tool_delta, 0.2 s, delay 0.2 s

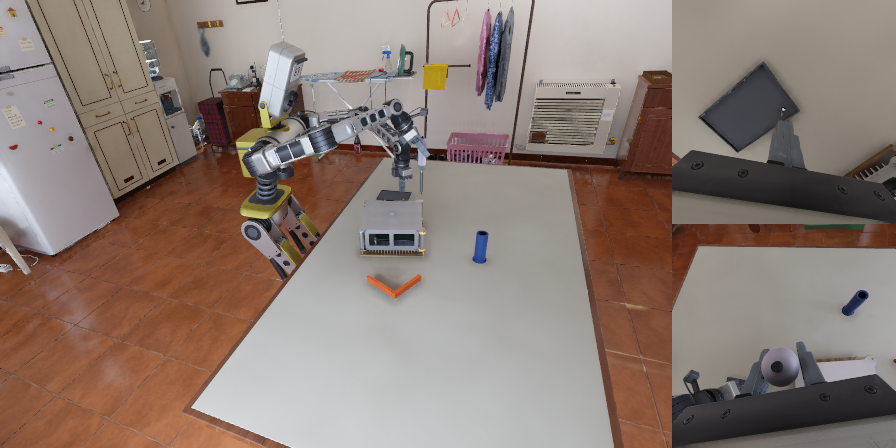R 284 552 1381, 58 82 -2, -4 0 -100, 35. L 227 813 1595, -1 100 1, 32 1 -95, 0. Base. Camera 873, -5 52 85, 100 9 0

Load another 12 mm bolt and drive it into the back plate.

R497500503500500500480 L500500500500500500502 B500500500
